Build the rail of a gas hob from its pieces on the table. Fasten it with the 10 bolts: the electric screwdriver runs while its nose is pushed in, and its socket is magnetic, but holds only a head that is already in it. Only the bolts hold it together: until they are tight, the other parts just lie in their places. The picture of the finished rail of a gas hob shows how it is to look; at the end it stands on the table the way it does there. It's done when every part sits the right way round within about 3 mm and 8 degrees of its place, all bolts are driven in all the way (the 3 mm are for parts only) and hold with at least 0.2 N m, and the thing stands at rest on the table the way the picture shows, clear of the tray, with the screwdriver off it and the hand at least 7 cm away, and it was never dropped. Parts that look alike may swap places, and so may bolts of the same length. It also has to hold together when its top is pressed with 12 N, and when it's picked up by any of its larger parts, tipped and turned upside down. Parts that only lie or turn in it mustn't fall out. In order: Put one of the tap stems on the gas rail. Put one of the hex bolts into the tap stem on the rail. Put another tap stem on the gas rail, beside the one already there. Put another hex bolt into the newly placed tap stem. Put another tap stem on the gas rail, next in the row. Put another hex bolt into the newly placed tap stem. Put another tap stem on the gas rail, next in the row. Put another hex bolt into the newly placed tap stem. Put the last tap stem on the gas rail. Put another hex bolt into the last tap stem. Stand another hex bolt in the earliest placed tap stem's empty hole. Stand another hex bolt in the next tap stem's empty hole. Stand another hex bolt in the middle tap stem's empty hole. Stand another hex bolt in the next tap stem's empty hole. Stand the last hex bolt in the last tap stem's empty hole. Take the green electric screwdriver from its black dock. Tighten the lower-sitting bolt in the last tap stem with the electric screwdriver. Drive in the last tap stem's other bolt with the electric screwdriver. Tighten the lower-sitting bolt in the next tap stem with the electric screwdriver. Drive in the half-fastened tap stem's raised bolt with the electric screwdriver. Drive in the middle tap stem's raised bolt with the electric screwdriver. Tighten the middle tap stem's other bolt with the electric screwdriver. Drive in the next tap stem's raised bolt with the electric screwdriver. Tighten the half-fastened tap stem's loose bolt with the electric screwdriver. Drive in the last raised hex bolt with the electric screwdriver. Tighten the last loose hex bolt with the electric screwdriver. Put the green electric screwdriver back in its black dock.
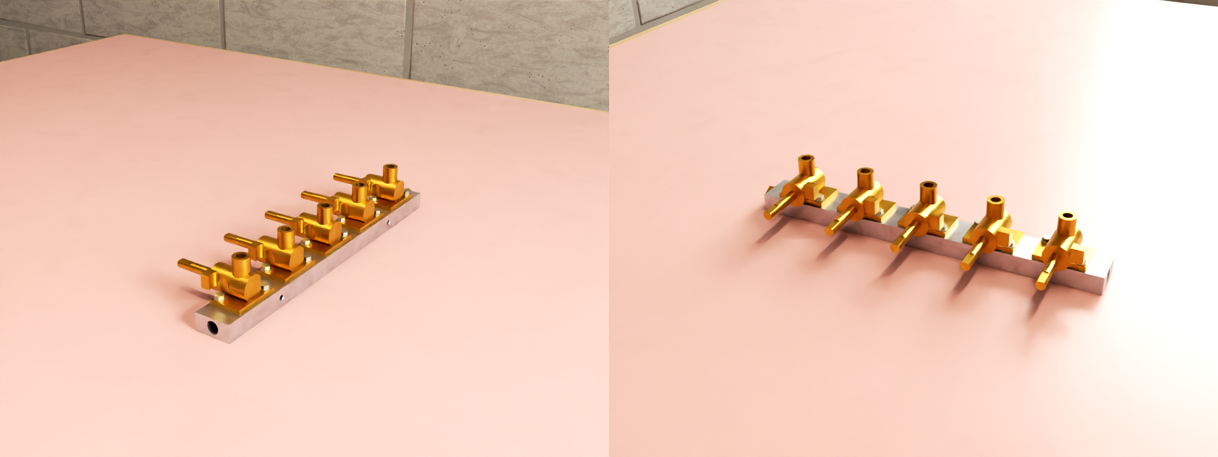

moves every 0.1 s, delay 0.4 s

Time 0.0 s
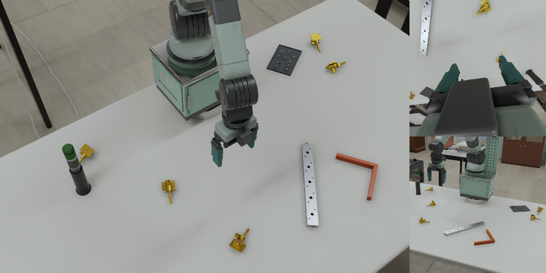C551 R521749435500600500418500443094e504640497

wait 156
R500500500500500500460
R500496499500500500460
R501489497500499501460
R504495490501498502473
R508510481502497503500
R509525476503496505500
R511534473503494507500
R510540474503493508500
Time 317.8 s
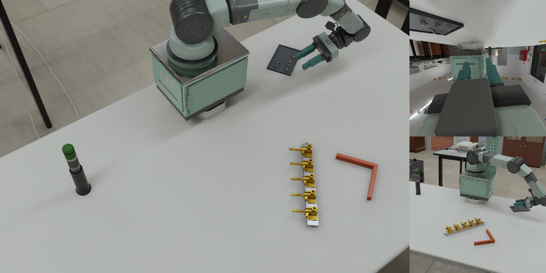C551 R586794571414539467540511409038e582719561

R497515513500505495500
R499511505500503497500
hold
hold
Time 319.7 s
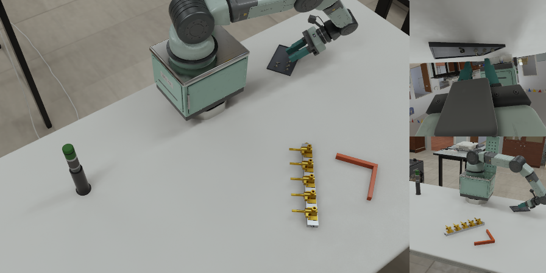C551 R582807591418556485518500402024e580718568

R500506499
R500505499
R500504500
R500504500
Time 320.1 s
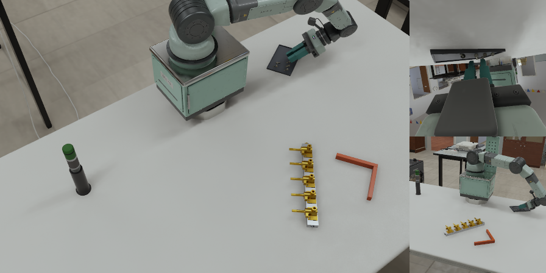C551 R582809591419556484520500402014e580720568

R500504500
R500503500
R500502500
R500502500
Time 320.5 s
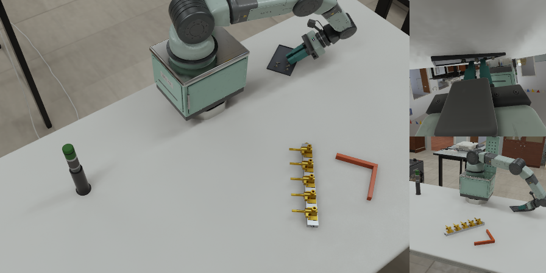C551 R582811591419556484520500402014e580723568

R500500500
hold
hold
hold
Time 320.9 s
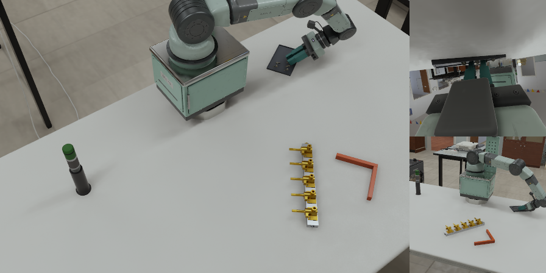C551 R582812590418556484520500402014e580724568

hold
hold
hold
hold
R500500500500500500486
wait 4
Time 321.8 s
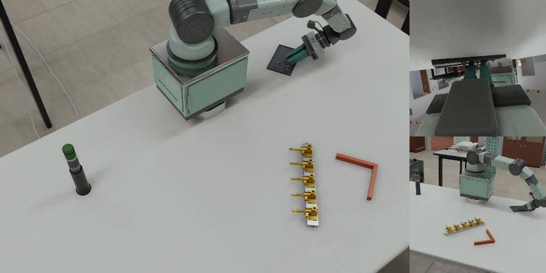C551 R582812590419556484520500402014e580724568

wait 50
R500496500
R500488499
R503480494496501497500
R506475484490503493500
R510475473486506489500
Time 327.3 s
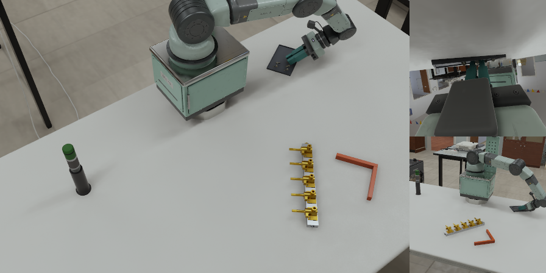C551 R582812590419556484520500402009e580724568

R513479465483510485500
R514485461481513483500
R515489460480514483500
R515491459480514482500
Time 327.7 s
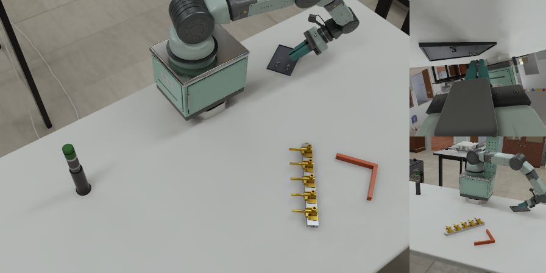C551 R584803586422560481516489402009e580714567

R513493460482514482500
R511494460482515481500
R510495461483516481500
R509495461484516481500
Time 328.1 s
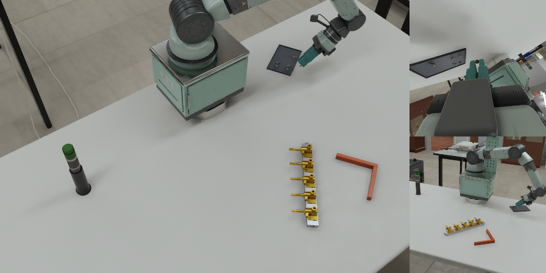C551 R590797569435572476491462408009e578696564

R507495460485517481500
R505496459486518480500
R503498459488518481500
R502499458489519481500
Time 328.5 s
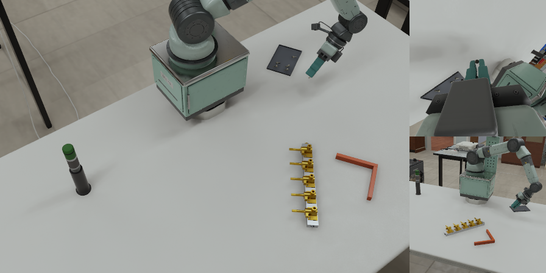C551 R595795552450581470458447426009e574685563

R500500457490520481500
R498500457491521482500
R495501456492522482500
R493502456493522483500
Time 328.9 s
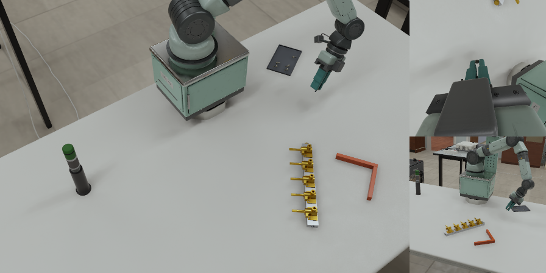C551 R597794534466587465426452453009e570677563

R492503455495523483500
R491505455496523484500
R489506453497523485500
R490508458498520488500
